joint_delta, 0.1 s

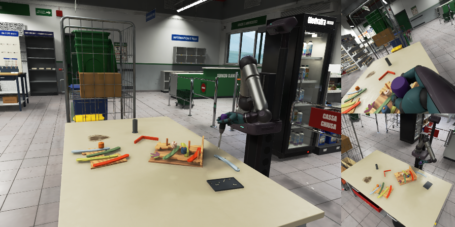R joints -44 40 21 102 113 -103 41, 432 214 242, 86 -29 -41, -28 -96 9, 3, tips 16 41 122, 23 59 124, 6 59 124, -10 43 56, -22 42 51. Torso joints 643. Base. Camera 1220 1292 573, -40 -89 -22, -92 40 3

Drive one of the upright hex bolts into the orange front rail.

R533442479520463514496497t500507497i500497500m500497498r500500500l500500500
